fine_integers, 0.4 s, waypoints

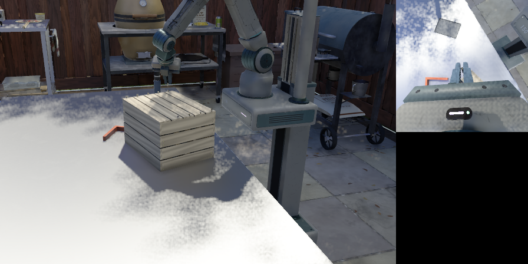R 453 -45 231, -19 -51 -84, -90 43 -5, 6. Base. Camera 855 1555 662, -30 -88 -37, -95 31 2
45324,-4544,23093,13989,-22424,4759,614,0,0,0

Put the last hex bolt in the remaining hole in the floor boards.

48918,8590,27422,16075,-17907,7607,0,3,1,-1
